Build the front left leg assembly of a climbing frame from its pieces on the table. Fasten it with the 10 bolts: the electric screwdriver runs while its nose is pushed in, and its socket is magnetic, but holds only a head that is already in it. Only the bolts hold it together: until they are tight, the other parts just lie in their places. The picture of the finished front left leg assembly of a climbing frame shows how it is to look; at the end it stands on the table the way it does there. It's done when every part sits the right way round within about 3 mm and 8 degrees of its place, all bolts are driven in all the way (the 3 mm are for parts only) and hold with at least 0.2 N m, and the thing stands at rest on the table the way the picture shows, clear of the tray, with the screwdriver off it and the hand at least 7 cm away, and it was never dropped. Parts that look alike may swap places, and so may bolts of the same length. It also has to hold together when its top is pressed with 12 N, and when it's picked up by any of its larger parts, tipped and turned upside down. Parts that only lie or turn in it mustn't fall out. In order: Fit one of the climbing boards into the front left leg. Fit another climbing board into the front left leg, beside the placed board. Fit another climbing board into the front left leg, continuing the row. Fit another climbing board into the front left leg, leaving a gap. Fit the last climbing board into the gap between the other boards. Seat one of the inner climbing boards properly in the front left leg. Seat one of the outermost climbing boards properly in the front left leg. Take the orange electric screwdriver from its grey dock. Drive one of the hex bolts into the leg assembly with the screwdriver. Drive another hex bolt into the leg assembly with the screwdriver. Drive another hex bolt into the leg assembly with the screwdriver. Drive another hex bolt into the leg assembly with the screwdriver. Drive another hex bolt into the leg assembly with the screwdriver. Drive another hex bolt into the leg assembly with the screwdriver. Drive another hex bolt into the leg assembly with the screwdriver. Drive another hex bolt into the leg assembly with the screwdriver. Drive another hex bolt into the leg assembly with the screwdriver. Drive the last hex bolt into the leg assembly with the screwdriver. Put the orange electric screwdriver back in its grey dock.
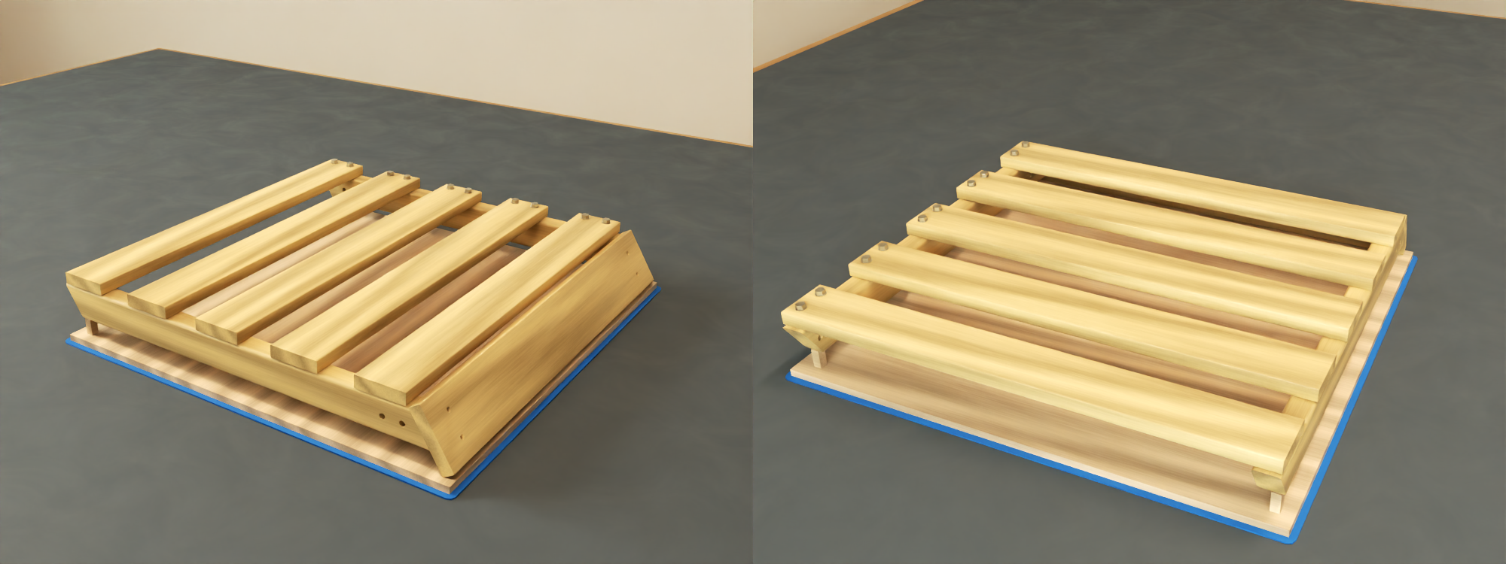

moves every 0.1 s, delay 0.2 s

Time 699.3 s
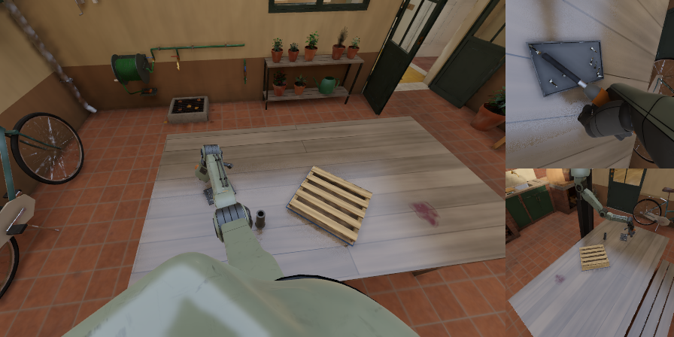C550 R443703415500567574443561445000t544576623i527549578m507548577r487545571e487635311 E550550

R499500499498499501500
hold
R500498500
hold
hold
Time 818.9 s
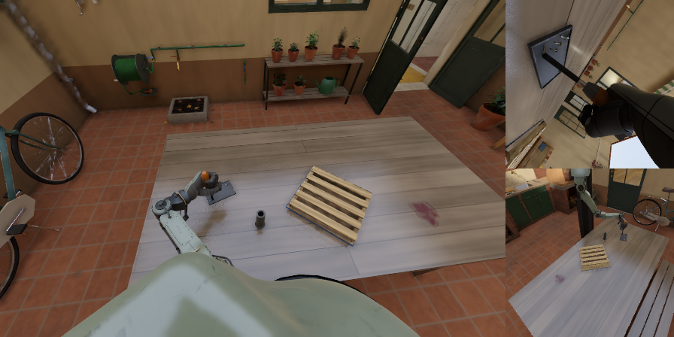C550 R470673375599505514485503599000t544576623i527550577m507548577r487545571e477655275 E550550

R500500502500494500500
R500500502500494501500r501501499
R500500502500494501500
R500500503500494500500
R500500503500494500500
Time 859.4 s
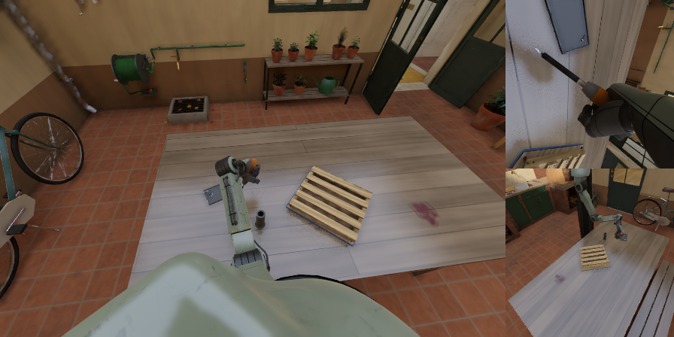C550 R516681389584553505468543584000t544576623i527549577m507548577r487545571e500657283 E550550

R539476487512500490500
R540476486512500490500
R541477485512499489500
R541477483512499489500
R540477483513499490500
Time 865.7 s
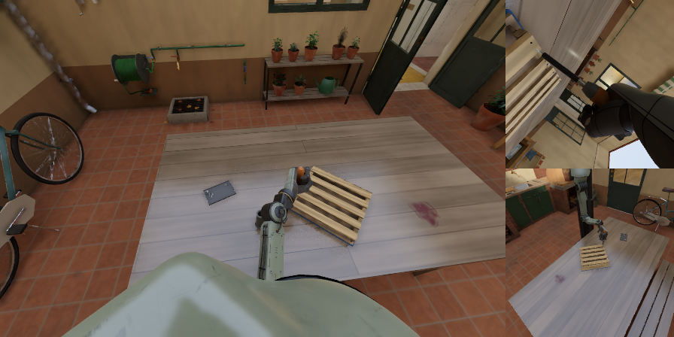C550 R567658371597503526474505596000t544576623i527549577m507548577r487545571e512668242 E550550

R503500501
R499500501
R497501501m500505497
hold
R499499500
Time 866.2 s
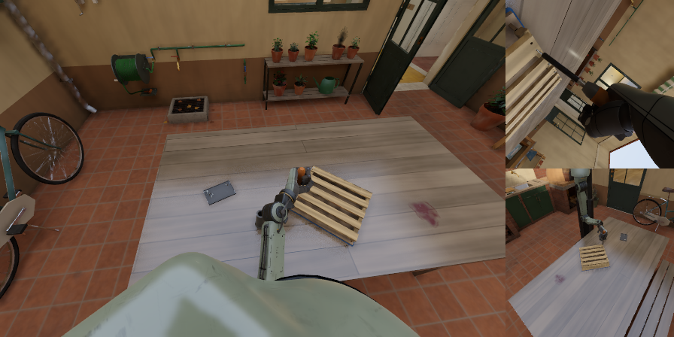C550 R567658372597503526474505596000t544576623i527549577m508548577r486545571e512668242 E550550

hold
hold
Rm499505497
hold
hold
hold
Ri501507494r500502498
hold
hold
hold
Rm500505497
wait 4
Ri501507493
hold
hold
R500500500
R500501500
R499502500
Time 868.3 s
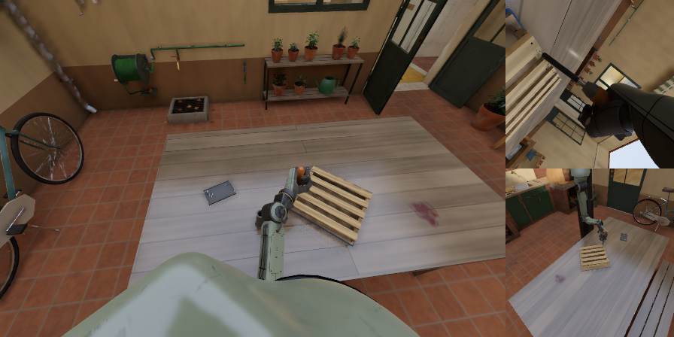C550 R567658372597503526474505596000t544576623i527550577m507548577r487545571e512668243 E550550

R499503500r501501498
R499503500
hold
Rr500501498
R500500499
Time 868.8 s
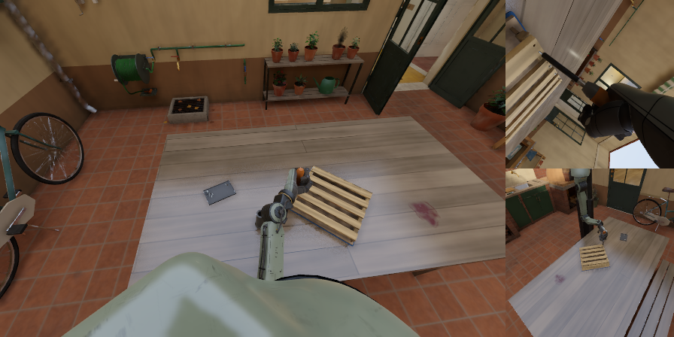C550 R567660372597503526474505596000t544576623i527549577m507548577r487545571e512668242 E550550

R501500499
R501500500r499501498
R500500501
Rm501505497
hold
R500500499i500507493
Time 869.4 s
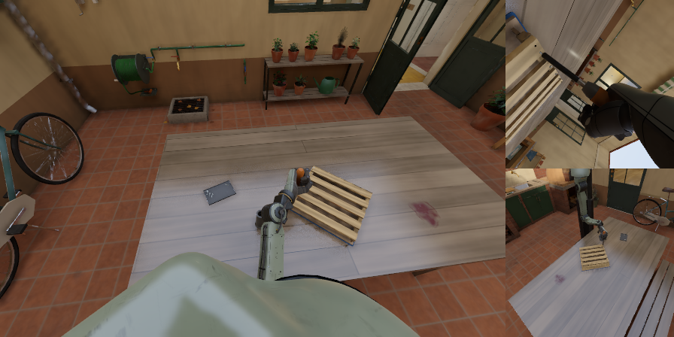C550 R567660372597503526474505596000t544576623i527549577m507548577r486545571e512668242 E550550

R501500499
hold
R502500501m499505496
hold
R500500501
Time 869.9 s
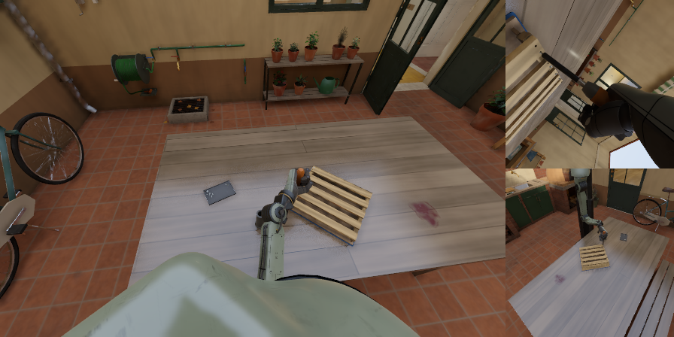C550 R568660372597504526474505596000t544576623i527549577m507548577r486545571e512668243 E550550

R498500500m500505497
R499500498
R501500497
R502500498
R502500501
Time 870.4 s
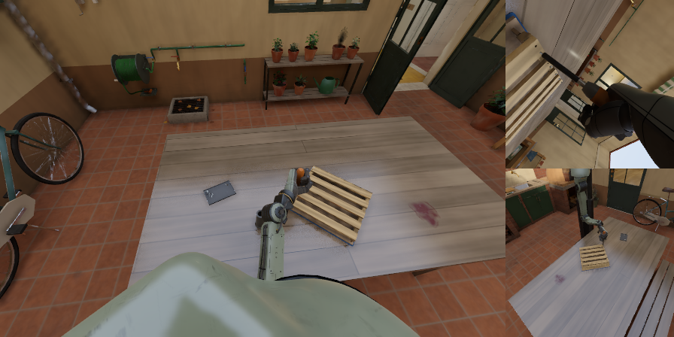C550 R567660372597504526474505596000t544576623i527549577m507548577r486545571e512668242 E550550

R502500502
R501501501i501507494r501501498
R499501500
R499502500
R500504500
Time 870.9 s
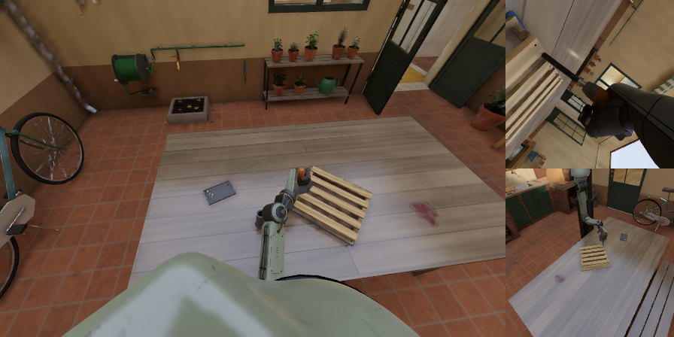C550 R568660372597504526474505596000t544576623i527549577m507548577r487545571e512668243 E550550

R501505500
hold
hold
R501503500r499501497
Ri501507493
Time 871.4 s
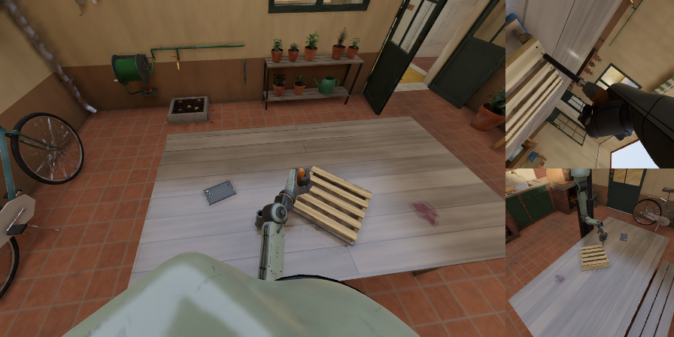C550 R568661372596505526474505596000t544576623i527550577m507548577r487545571e512668243 E550550

R500503500
R500504500
Rr500502498
hold
R501503500
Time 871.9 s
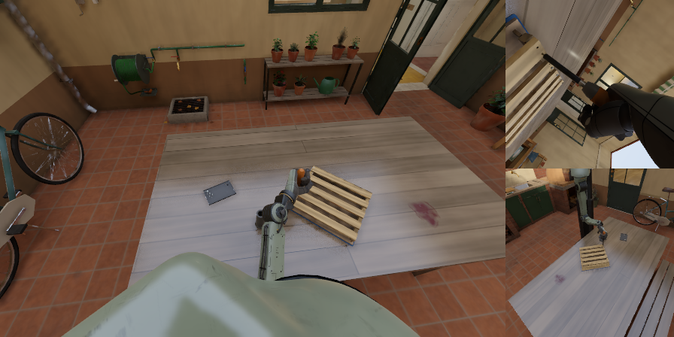C550 R568661372596505526474505596000t544576623i527549577m507548577r486545570e512668243 E550550

hold
hold
hold
R500503500
hold
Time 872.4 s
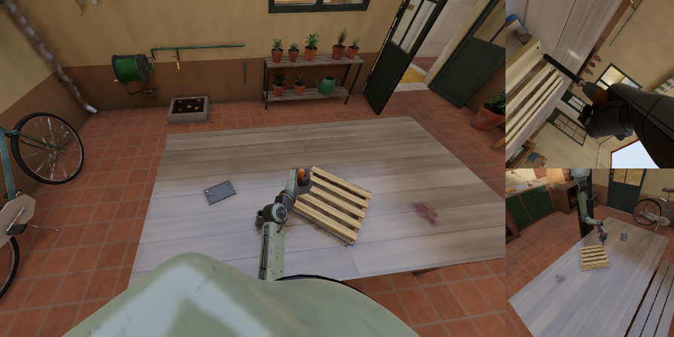C550 R568661372596505526474504596000t544576623i527549577m507548577r486545571e512668243 E550550

hold
R500503499
hold
R500504500
hold
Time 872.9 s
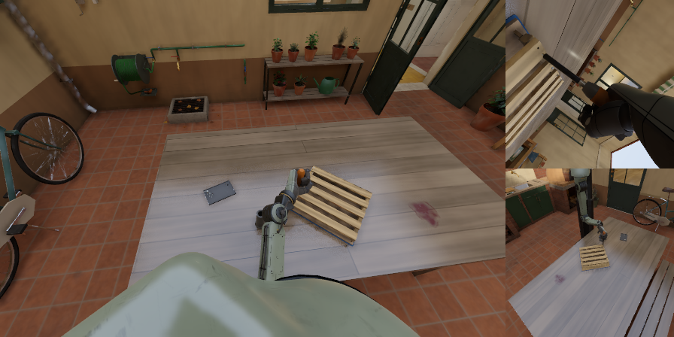C550 R568661372596505526474504596000t544576623i527549577m507548577r486545571e512668243 E550550

hold
Rr501501498
hold
hold
Rm500506498
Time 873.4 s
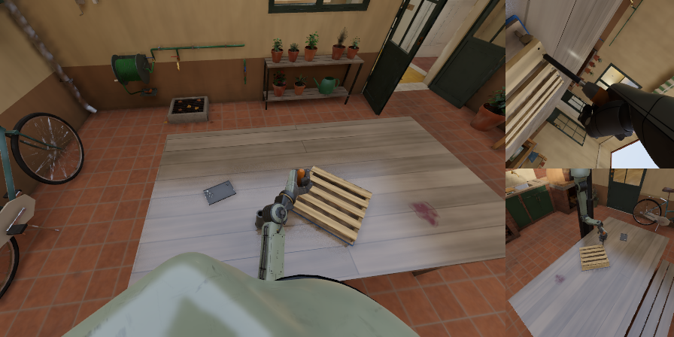C550 R568662372596505526474505596000t544576623i527549577m507548577r487545571e512668243 E550550

R501504500
Rr500501498
Rm500505497
Rr499501498
hold
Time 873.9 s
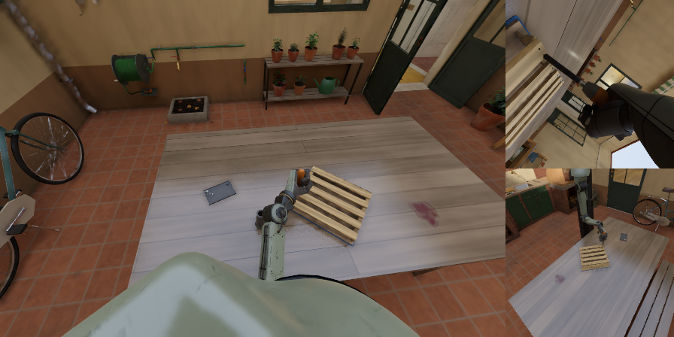C550 R568662372596505526474505596000t544576623i527549577m507549578r487545571e512668243 E550550

Ri501507494
R500504500
hold
hold
hold
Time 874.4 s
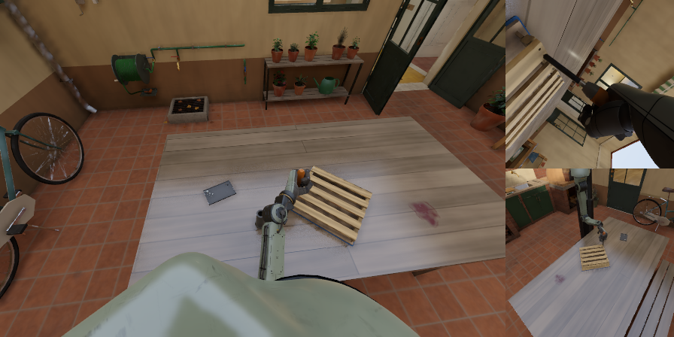C550 R568662372596505526474505596000t544576623i527550577m507548577r486545571e512668243 E550550

hold
hold
hold
hold
Rm500505496
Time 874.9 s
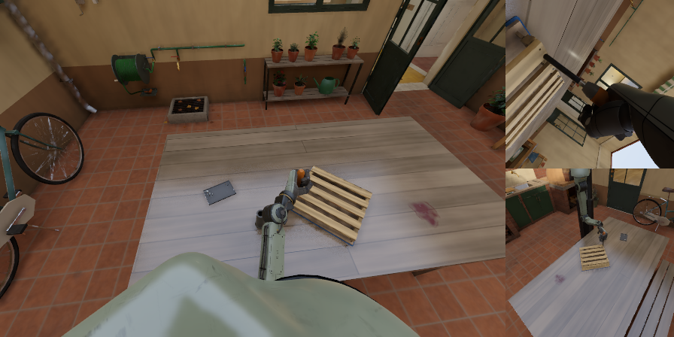C550 R568662372596505526474505596000t544576623i527550577m507548577r486545571e512668243 E550550

hold
Rr501502498
hold
Ri501507493
R500504500
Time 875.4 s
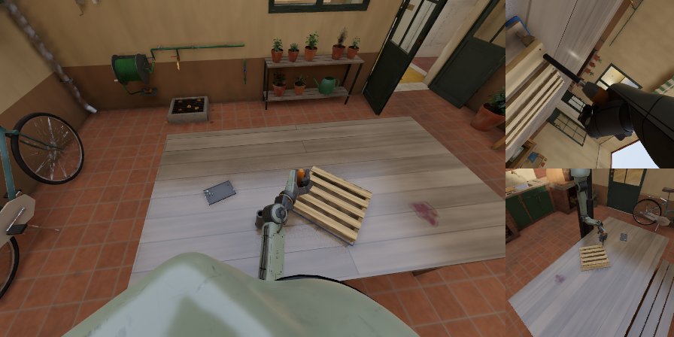C550 R568662372596505526474505596000t544576623i527550577m507548577r487545571e512668243 E550550

Rm500505497
R500504500
Rr499501498
hold
hold
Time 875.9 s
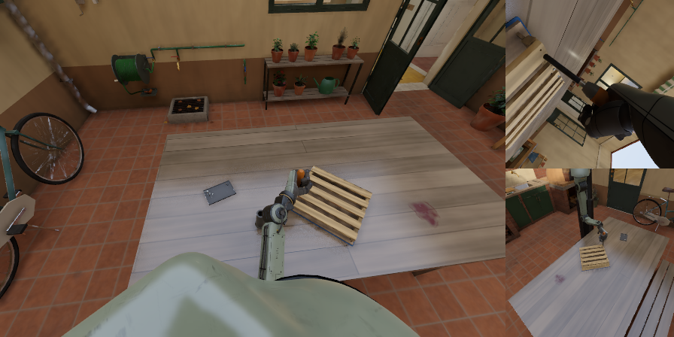C550 R568663372596505526474505596000t544576623i527549577m507548577r487545571e512668243 E550550

hold
hold
hold
hold
hold
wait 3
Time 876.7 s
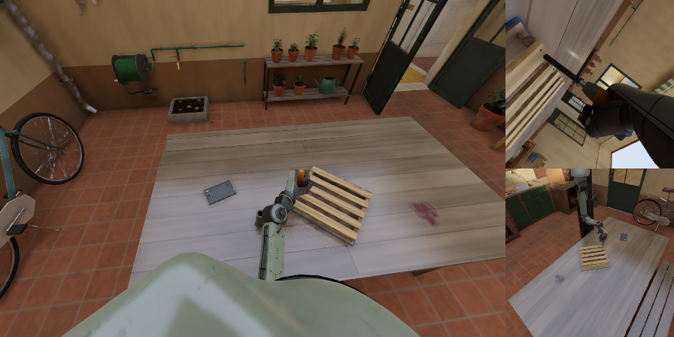C550 R568663372596505526474505596000t544576623i527549577m507548577r487545571e512668243 E550550

hold
hold
Rr501502498
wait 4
Ri500507493
Rr499501498
hold
R499502500
R498500500
R498498500i501507493
R498496500m500505496
R498493499r500501497
R498490499
R499488499
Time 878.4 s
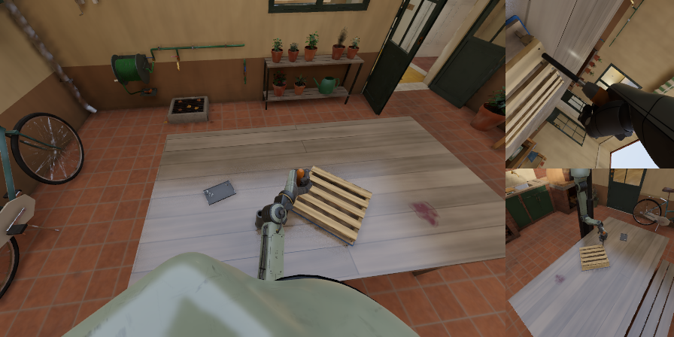C550 R567662372597504526474505596000t544576623i527550577m507548577r486545571e512668242 E550550

R500493499
hold
Rr500502498
Rm500505497
hold
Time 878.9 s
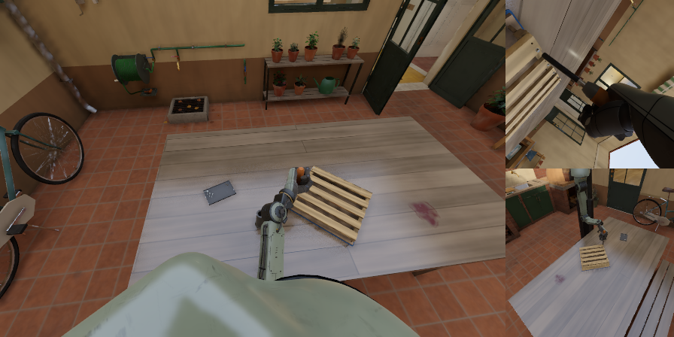C550 R567658372597503526474505596000t544576623i527549577m507548577r486545570e512668243 E550550

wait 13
Ri501507493
hold
Rm500506497
hold
hold
hold
hold
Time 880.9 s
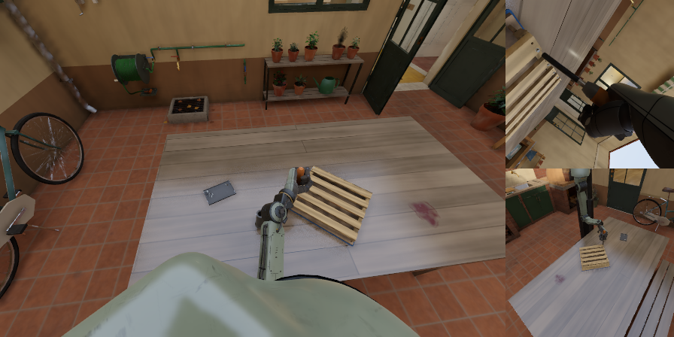C550 R567658372597503526474505596000t544576623i527549577m507548577r487545571e512668243 E550550

hold
Rr500502498
hold
hold
hold
hold
hold
Rm499505497
hold
Rr500501498
hold
hold
Rm500505496
hold
hold
hold
hold
Ri501507494m501505497
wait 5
Rm499505497
hold
R499498501
R498497502499499501500
R494497505498498502500
R487498508496497503500i500507493
R478501514493496505500
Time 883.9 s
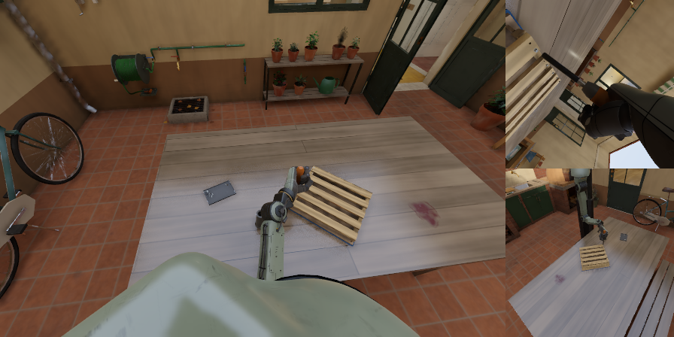C550 R566658372596504527473506596000t544576623i527550577m507548577r487545571e512668243 E550550

R470506520491494506500
R465510523490493507500
R463513523489492508500i501507493
R462514523489492508500m500505496
R461515522489492508500
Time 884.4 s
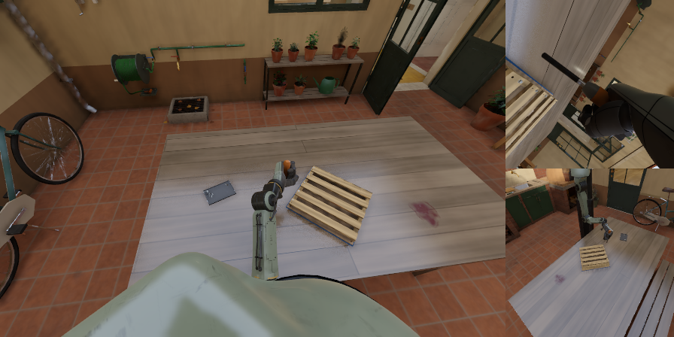C550 R549663384592519536461519590000t544576623i527550577m507548577r487545571e511667253 E550550

R461515522489492508500
R461514523489492508500
R461513522489492508500
R461513521489492508500
R462514520489492508500
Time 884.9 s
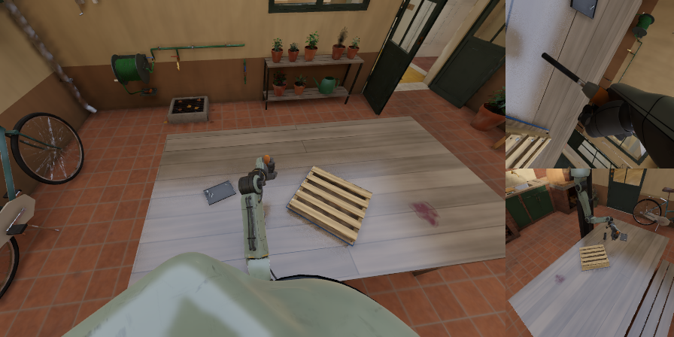C550 R529671395584535542447530580000t544576623i527549577m507548577r487545571e509665265 E550550

R461515520489493508500r499502497
R460516520489493508500
R460516519489492508500m501505497
R461515518489492508500
R461514518489492508500
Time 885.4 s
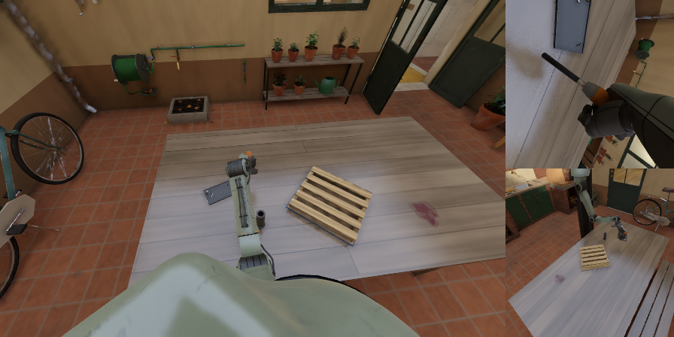C550 R507681406573554543434538564000t544576623i527549577m507548577r486545571e504659281 E550550

R461514518489492508500
R460514517489492508500r500501498
R460514516490493508500m500505497
R461513516490493508500
R464514514491493508500
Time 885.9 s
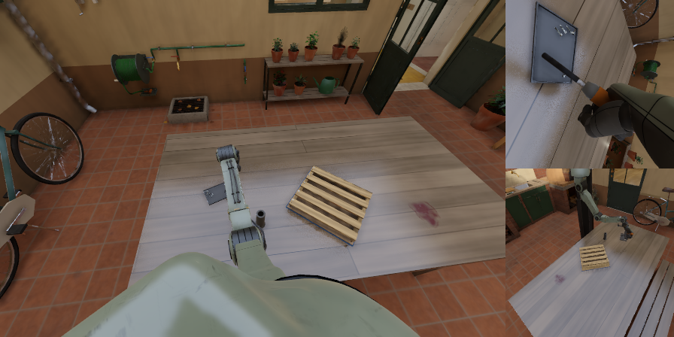C550 R481692416558571539420541544000t544576623i527549577m508548577r486545571e496646301 E550550

R470514512493494507500m499505497r501502498
R476515509494496505500
R484514506496497504500
R491512503498498503500
R497509502
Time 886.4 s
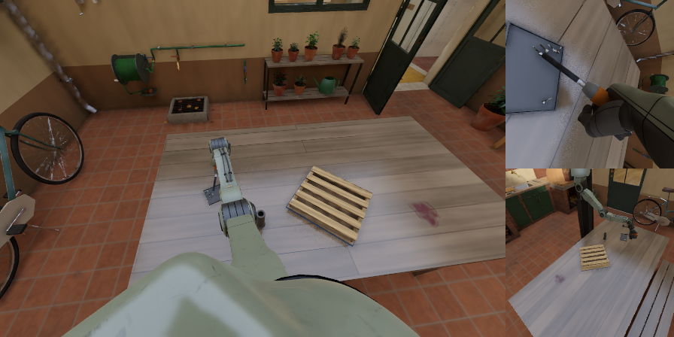C550 R465700422549580534414539531000t544576623i527549577m507548577r487545571e490632314 E550550

R500506501
R501503500r499501498
R501501500
R500500500
R500500500499500501500
